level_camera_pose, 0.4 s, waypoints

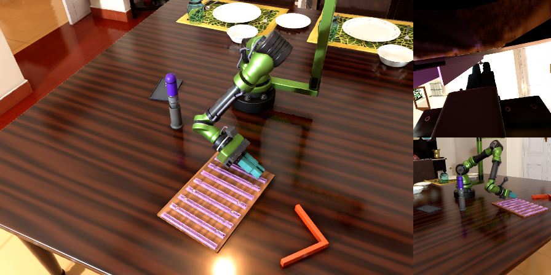R 119 783 694, 74 42 -54, 59 0 81, 5. Camera 819, -3 68 74, 100 4 0
R530696424574542446559500581005

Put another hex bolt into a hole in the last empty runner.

R530696423573542447559500581005
